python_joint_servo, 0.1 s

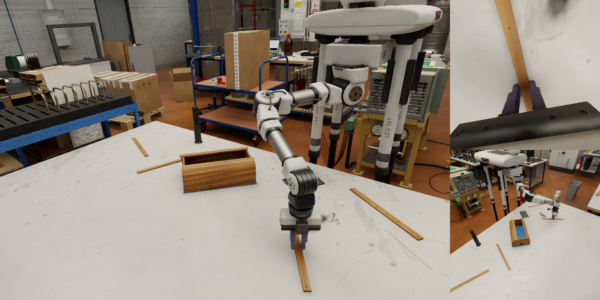R joints 35 91 -110 91 -89 71 -161, 777 75 19, 0 0 -100, -58 81 0, 20. Torso joints 647. Base. Camera 1409 349 661, -69 -59 -42, -63 77 -5
arm.servo_j([0.618, 1.591, -1.911, 1.580, -1.550, 1.232, -2.807])
arm.gripper.move(0.020)
torso.move(0.647)
base.move(0.000, 0.000, 0.000)

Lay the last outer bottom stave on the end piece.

arm.servo_j([0.652, 1.624, -1.891, 1.622, -1.529, 1.250, -2.781])
arm.gripper.move(0.018)
